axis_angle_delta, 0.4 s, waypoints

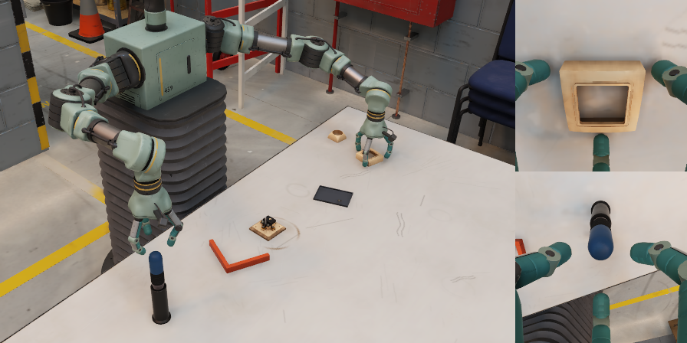R 535 -525 256, -1 0 -100, -82 -57 0, 61, tips 0 -39 147, 33 19 146, -33 19 147. L 571 465 19, 0 0 -100, 22 -98 0, 101, tips 0 58 147, 51 -29 147, -51 -29 147. Base. Camera 1404 -1256 1204, -51 65 -56, 78 62 2

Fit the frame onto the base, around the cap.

right position: 0.0 0.0 0.0; gripper: 6.1; thumb: 0.0 0.0 0.0; index: 0.0 -0.1 -0.1; middle: 0.0 0.0 0.0
left position: 0.0 0.0 -0.1; gripper: 9.3; thumb: 0.0 -0.4 0.0; index: -0.3 0.2 0.0; middle: 0.4 0.2 0.0
base: 0.0 0.0 0.0
